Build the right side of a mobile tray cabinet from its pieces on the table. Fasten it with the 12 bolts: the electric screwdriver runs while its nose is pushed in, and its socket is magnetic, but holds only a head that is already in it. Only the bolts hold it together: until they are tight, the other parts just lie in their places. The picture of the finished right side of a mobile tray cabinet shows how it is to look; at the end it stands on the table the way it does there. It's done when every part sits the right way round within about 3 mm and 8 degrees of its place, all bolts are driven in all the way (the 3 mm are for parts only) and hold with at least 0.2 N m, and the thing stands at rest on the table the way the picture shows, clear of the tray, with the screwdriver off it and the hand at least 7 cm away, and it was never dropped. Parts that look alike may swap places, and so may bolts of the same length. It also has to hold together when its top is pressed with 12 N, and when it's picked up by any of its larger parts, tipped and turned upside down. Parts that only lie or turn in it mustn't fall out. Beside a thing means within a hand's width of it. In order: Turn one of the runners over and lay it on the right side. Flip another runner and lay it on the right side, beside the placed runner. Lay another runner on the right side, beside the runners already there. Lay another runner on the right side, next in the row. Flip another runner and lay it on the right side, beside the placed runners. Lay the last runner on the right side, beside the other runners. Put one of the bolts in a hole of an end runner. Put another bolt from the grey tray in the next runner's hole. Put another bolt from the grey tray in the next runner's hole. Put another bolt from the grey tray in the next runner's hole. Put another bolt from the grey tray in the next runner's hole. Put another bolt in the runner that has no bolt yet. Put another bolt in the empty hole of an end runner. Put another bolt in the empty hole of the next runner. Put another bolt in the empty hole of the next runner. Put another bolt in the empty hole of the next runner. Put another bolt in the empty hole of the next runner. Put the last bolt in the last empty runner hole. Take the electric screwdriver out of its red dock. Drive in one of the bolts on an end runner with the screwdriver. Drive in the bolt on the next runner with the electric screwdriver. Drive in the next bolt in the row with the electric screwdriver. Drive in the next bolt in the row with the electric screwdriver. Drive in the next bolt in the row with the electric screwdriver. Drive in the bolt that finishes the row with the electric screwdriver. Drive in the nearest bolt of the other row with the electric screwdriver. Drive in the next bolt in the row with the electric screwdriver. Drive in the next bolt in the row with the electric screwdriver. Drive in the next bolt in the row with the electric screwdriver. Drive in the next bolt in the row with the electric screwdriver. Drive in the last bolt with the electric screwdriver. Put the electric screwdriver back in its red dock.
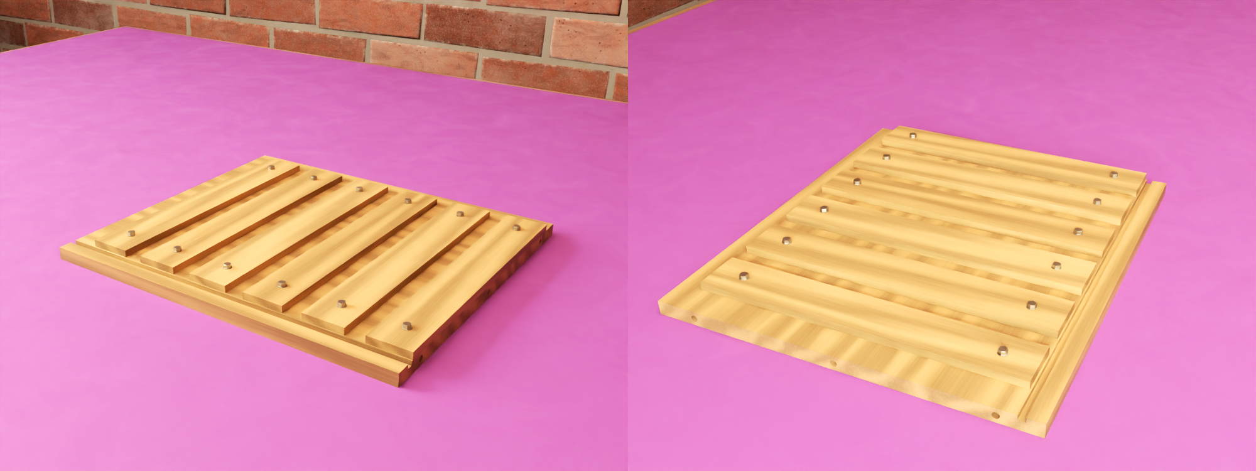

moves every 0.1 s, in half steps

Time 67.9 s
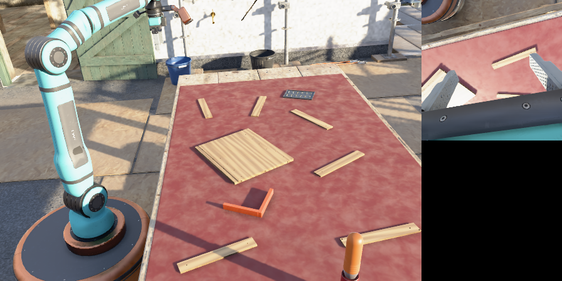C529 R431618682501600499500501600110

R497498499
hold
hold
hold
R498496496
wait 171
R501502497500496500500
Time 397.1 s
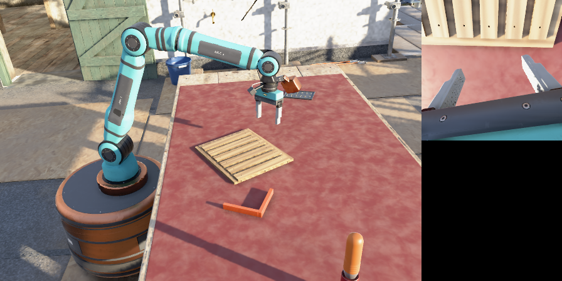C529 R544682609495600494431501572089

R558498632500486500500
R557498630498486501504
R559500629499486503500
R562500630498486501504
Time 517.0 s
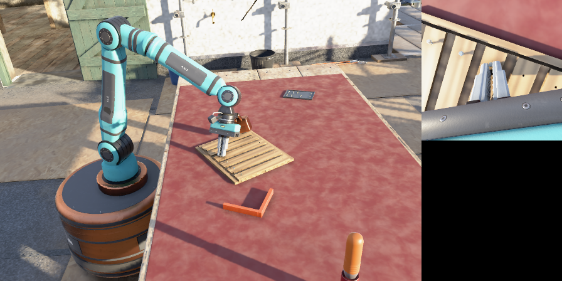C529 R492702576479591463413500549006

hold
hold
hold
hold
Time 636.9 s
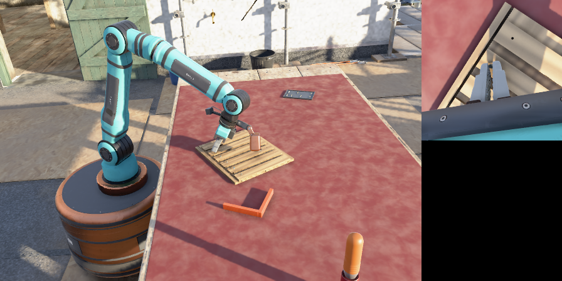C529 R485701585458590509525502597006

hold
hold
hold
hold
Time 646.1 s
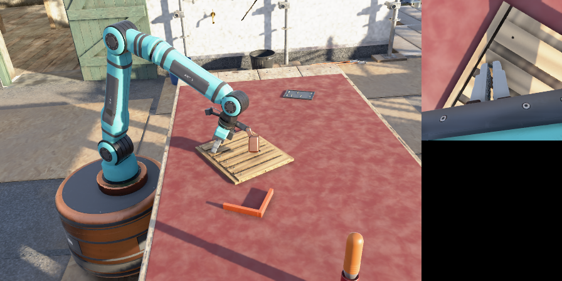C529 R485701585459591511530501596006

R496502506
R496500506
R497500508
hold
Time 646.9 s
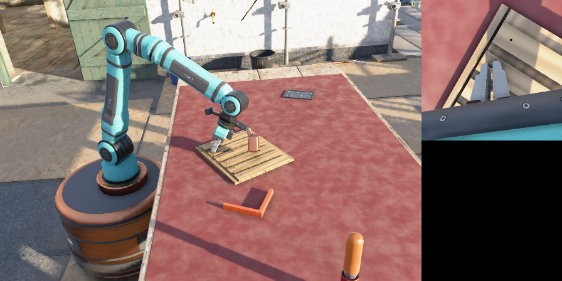C529 R484701586459590511529501596006

hold
R503502505
R503502505
R503500505
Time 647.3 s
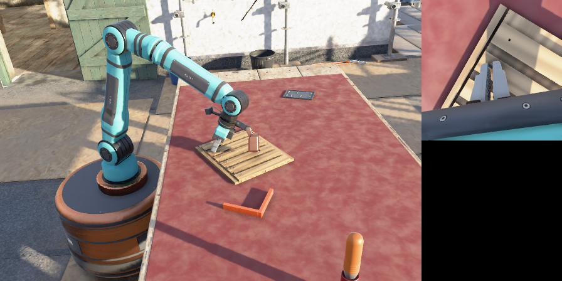C529 R485701586459590511529501596006

R504500504
R505500502
R504500503
R504500503
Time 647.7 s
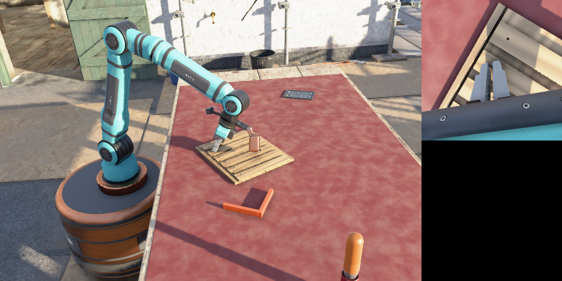C529 R485701586459590511529501596006

R503500501
hold
R502500499
R502500499
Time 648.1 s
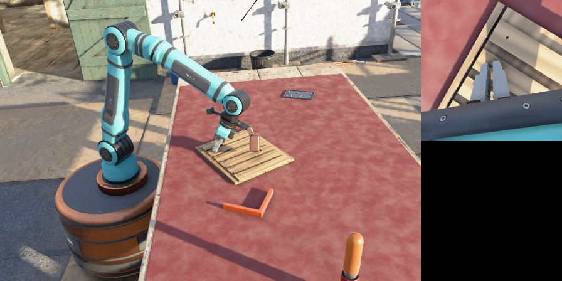C529 R486701586459590512529501596006

R504500498
hold
R501500497
hold
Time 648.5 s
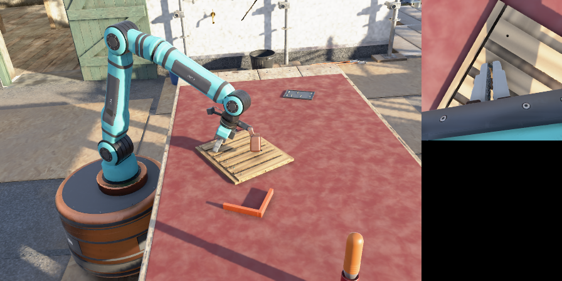C529 R486701586459590512529501596006

R498500496
R498500496
hold
R498500496
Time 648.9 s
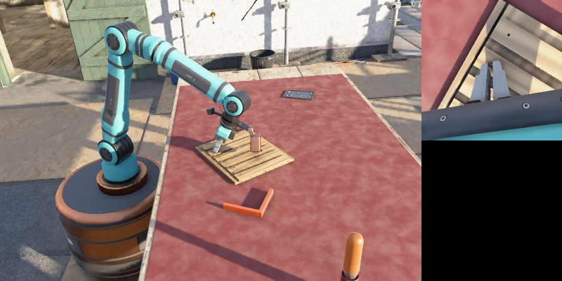C529 R486701585459590512530501596006

hold
R496500497
R495500498
R495500498
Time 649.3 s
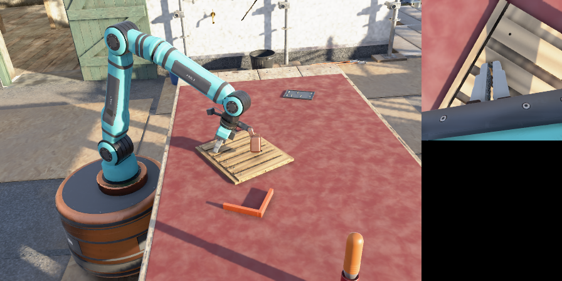C529 R486701585459590512530501595006

R495500498
R495500498
hold
R494500501
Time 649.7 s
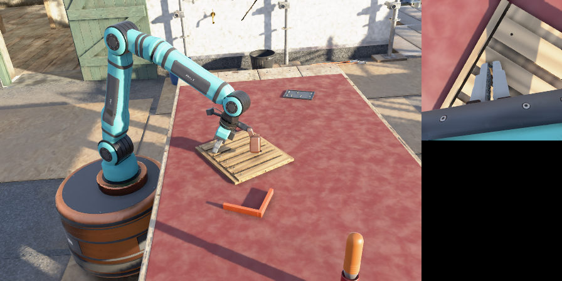C529 R486701584459591512530501595006

R492500502
hold
hold
R493500504
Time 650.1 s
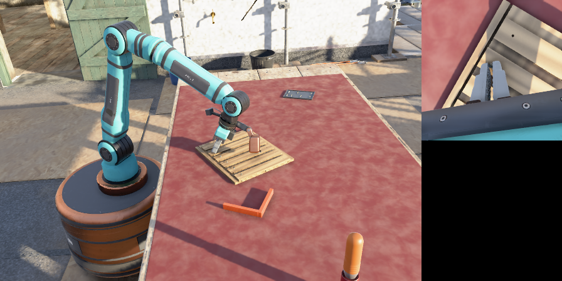C529 R485701584459591512530501595006

hold
hold
R494500505
hold
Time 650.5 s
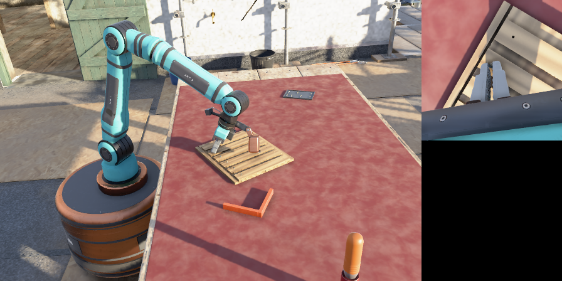C529 R485701584459591511530501596006

hold
R496502506
hold
R497500508
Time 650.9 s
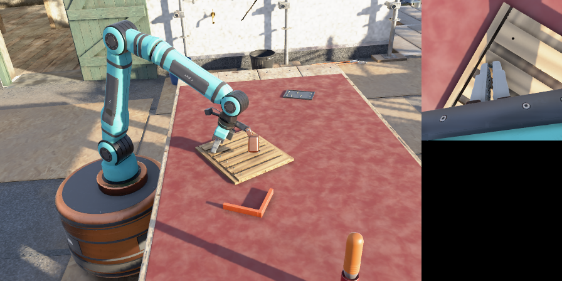C529 R484701585459591511530501596006

hold
R497500508
hold
R499502507
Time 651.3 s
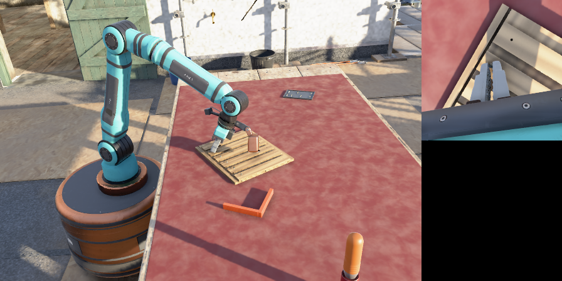C529 R484701585459591511530501596006

R501500506
R502500508
hold
R503502505
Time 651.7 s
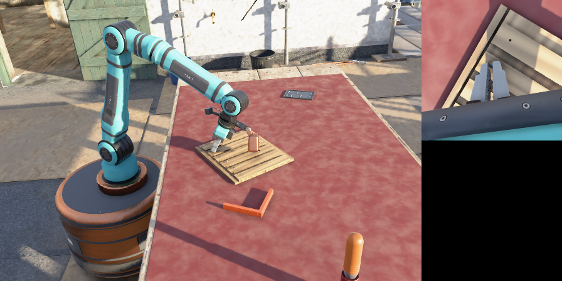C529 R484701586459590511529501596006

R503500505
R504500504
hold
R504500503
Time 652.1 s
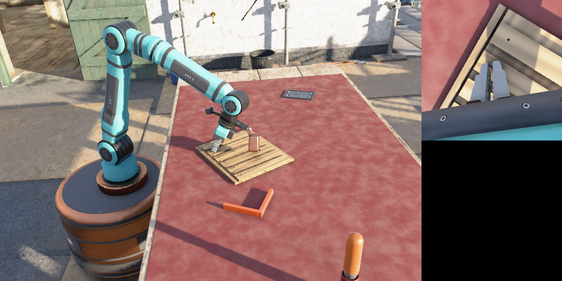C529 R485701586459590511529501596006

R504500503
hold
R504500500
hold
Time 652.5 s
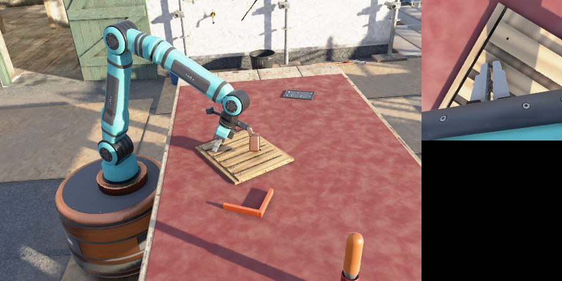C529 R485701587459590511529501596006

hold
R502500499
hold
R501500497
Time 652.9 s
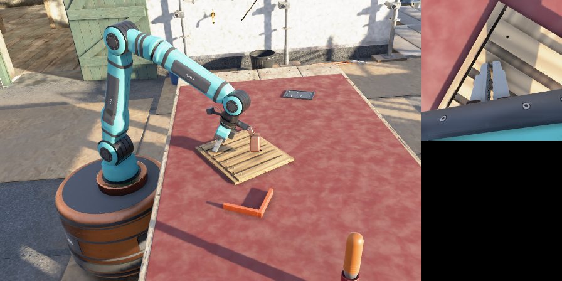C529 R486701586459590512529501596006

hold
R500500496
R498500496
R496500496
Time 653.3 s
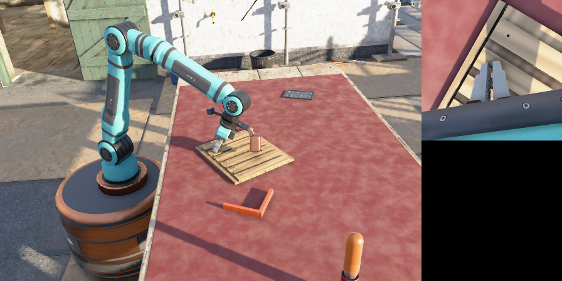C529 R486701586459590512530501596006

hold
hold
R499500503498502501500
hold
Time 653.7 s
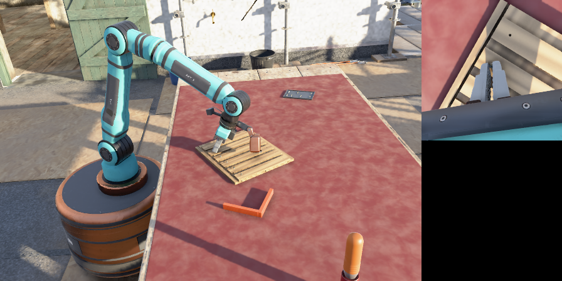C529 R486701585459591512530501595006

R500500504500504500500
R500500504499504498500
R499500503
R495500503
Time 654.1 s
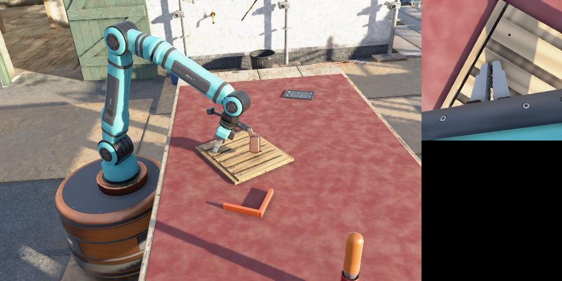C529 R486701585459590512532502595006

R493500504
R494500505
hold
R496500504500504500500
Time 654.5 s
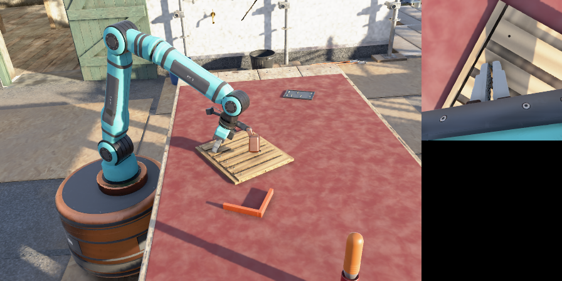C529 R485701585460591512532502595006

hold
R495500503500502500500
hold
R496500502
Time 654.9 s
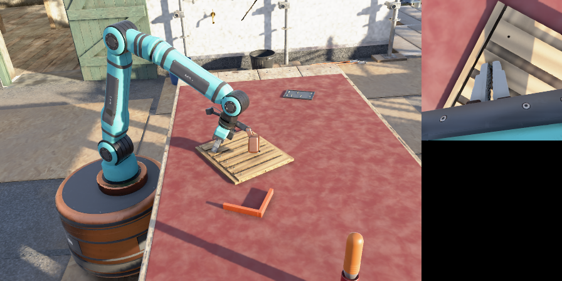C529 R485701586460591513533501594006

hold
hold
hold
hold
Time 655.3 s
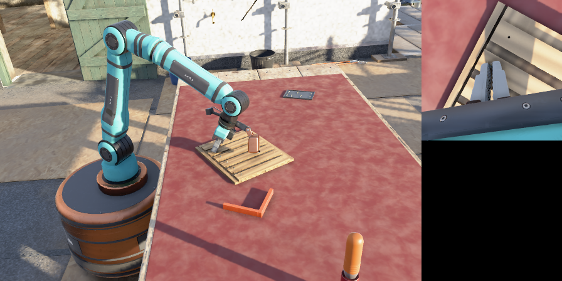C529 R485701586460591513533501594006

hold
hold
hold
hold
hold
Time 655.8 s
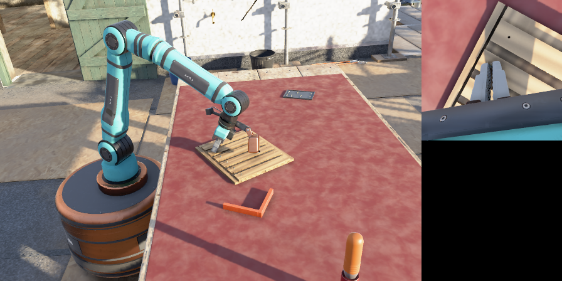C529 R485701586460591513533501594006

hold
hold
hold
hold
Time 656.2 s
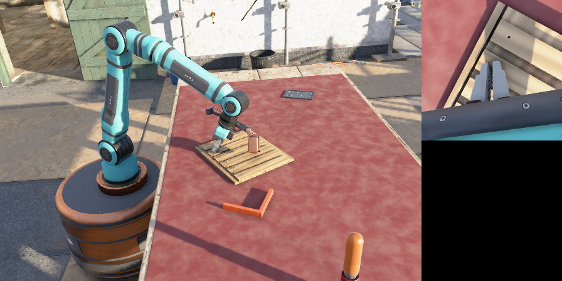C529 R485701586460591513533501594006

hold
hold
hold
R498498501
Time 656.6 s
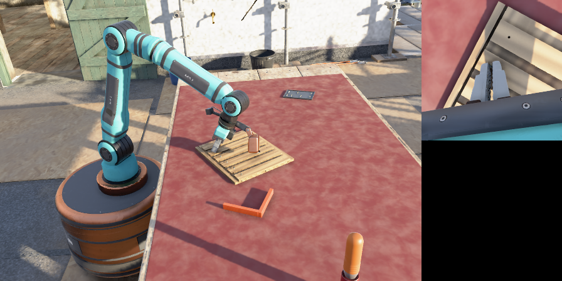C529 R485701586460591513533501594006

R499494503500498500500
R499490503
R499488503
R499490503500498500500
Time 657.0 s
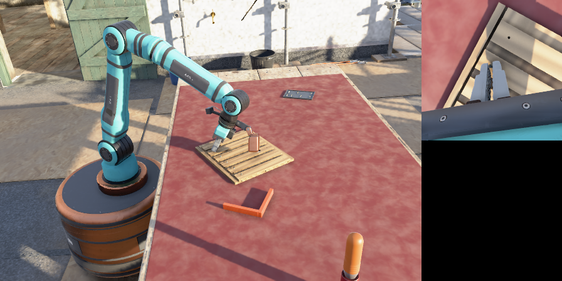C529 R485700586460591512532501595006

hold
hold
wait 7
R498494501499500498500
R500492500498500492500
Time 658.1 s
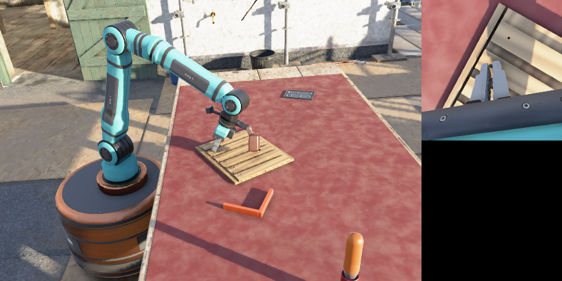C529 R485700586459591512532501595006

R500490500495500485500
R501490502493500472500
R501490502489500463500
R503492501487500455500
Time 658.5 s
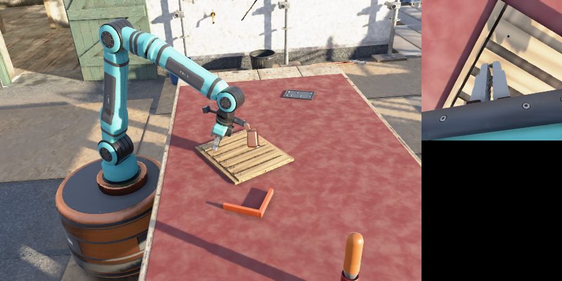C529 R486699586467594510532501595006

R504494498485500452500
R505496497487500451500
R506496499488500457500
R504496500490500467500
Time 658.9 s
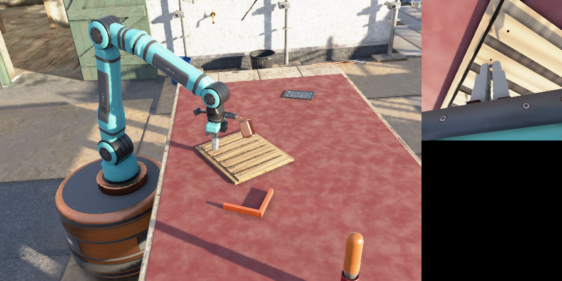C529 R486699585494600503531499595006

R503496501494500478500
R501496502496500487500
hold
hold
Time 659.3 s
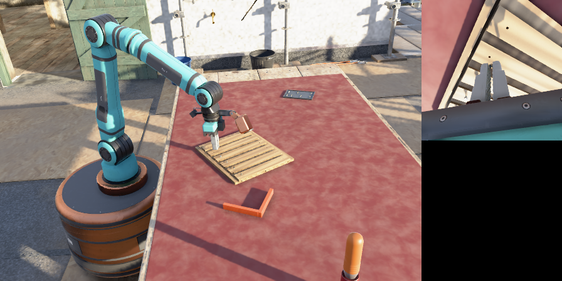C529 R487698585504600500531498595006

hold
hold
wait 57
R499490503
R503480505501502497500
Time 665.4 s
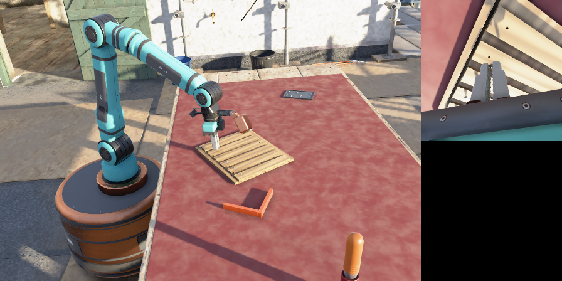C529 R487698585504600500531499595006

R515470513499508494500
R534464523496514487500
R556468537493522481500
R575476548489526474500
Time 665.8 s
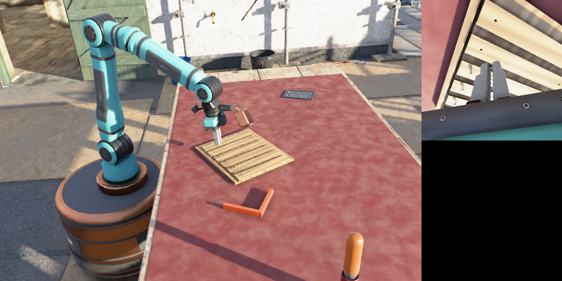C529 R491694588510600498537498593006

R590488556488532470500
R601496560486534467500
R605498564484536468500
R608496565481536467500
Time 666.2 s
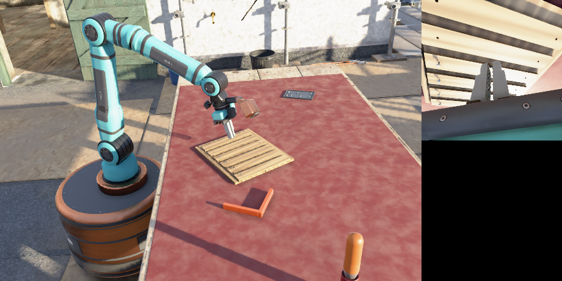C529 R504693595522597490550498587006

R604494567481538469500
R602492566479538470500
R597494566479536470500
R596496564477536471500
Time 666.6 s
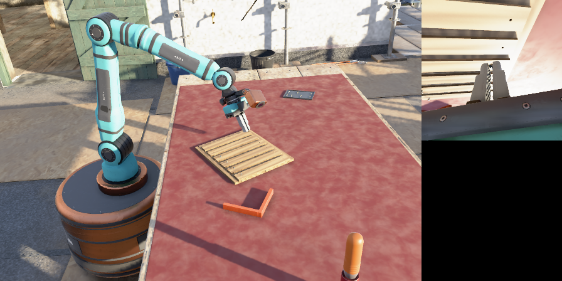C529 R520692606534590474566497575006

R596500564475536472500
R598504563473536473500
R600512562472536476500
R598518559471536477500
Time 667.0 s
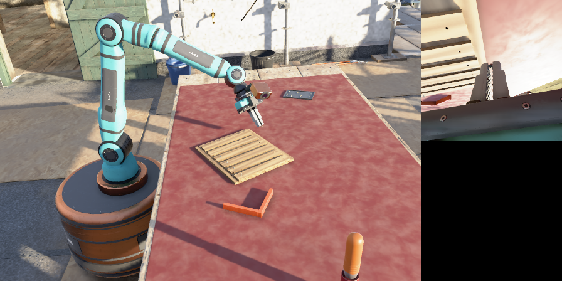C529 R535693616540580456579495562006

R592526555470536479500
R585536554471534481500
R569542546475528486500
R553546539480522487500
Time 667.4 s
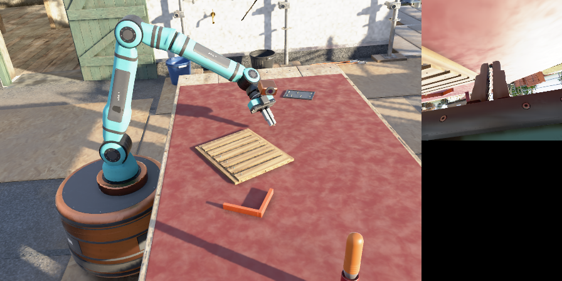C529 R551698626537566435589494545006

R533540526488514493500
R516530514
R506518508497504499500
R501510502
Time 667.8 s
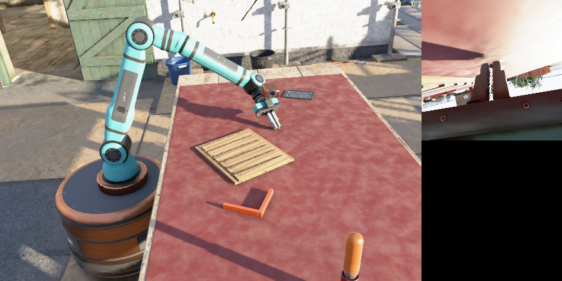C529 R555704629535562430591494540006

hold
R500502500
hold
hold
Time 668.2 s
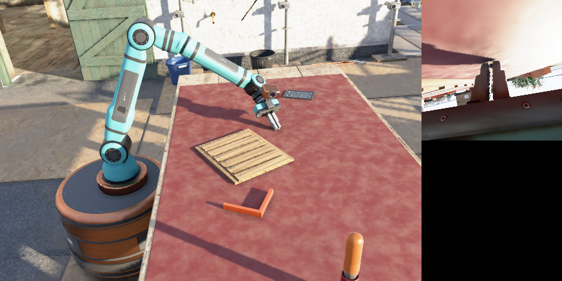C529 R555705629535562429592494540006

hold
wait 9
R498496501500500500507
hold
R497496499500500500514
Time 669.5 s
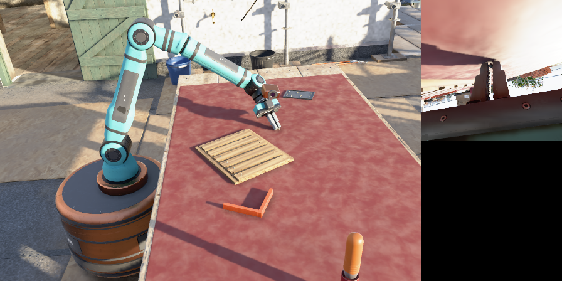C529 R555705629535562429592494540006

R497498499500500500505
hold
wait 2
R498496501
R498492501
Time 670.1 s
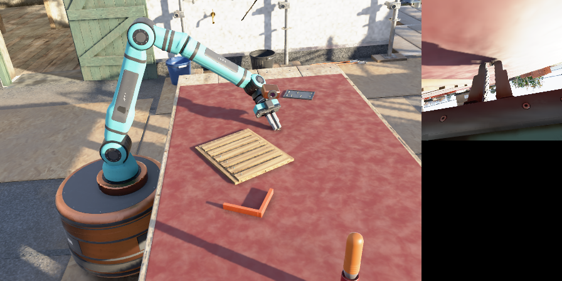C529 R555705629535562429592494540011

R498478501499500498504
R500462500
R500454500500500500497
R502458499
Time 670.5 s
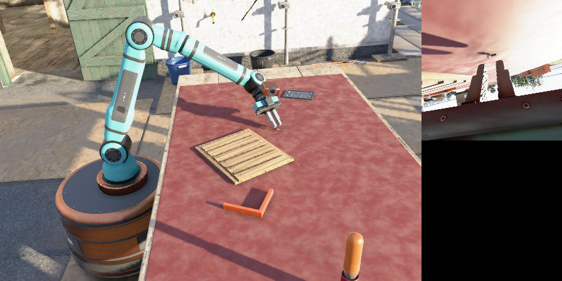C529 R555702629535561429592494540015

R500470500
R500480500
hold
hold
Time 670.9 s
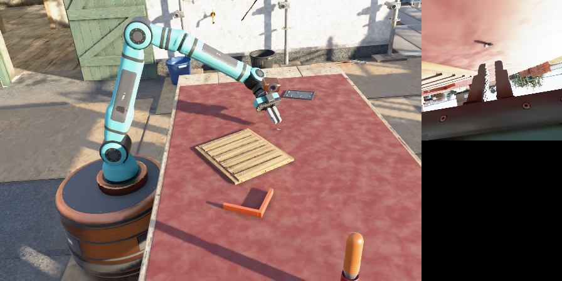C529 R556697629535562429592494540012

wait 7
R497498499
R497498499504500500500
R497500499511500504500
R498502496520500508500
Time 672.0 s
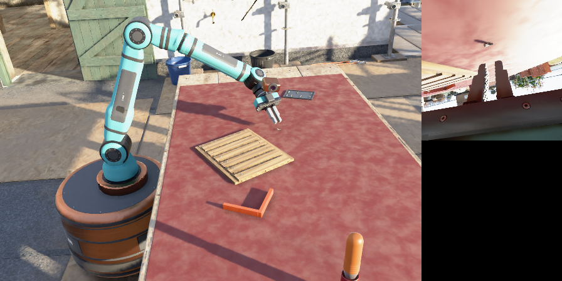C529 R555697629534563430592494540012

R498504496529500513504
R500504496537500515500
R503504496542500517497
R502502495545500518500
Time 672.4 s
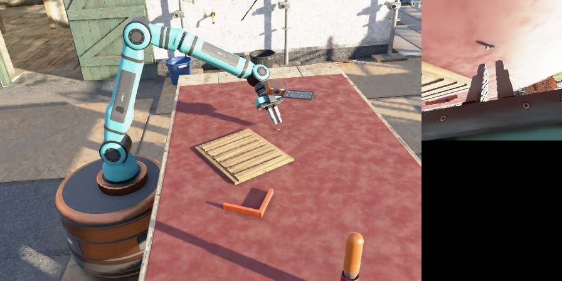C529 R555698628529576442592495538013

R502502495545500518500
R500502496545500518500
R500500496545500518500
R501500497542500517500
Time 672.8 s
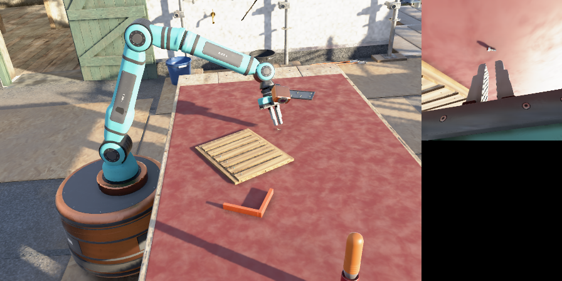C529 R556699627521589459593495537013

R502498499539500516500
R502498499531500514500
R500496500522500509500
hold
